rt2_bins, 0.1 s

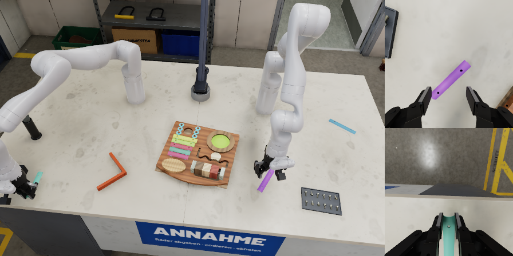R 686 -600 60, 0 0 -100, 4 -100 0, 21. L 487 319 57, 0 0 -100, 27 -96 0, 64. Camera 1191 87 1103, -65 -7 -75, -11 99 0

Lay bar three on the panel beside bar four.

0 128 128 128 128 128 128 202 128 128 128 128 128 128 63
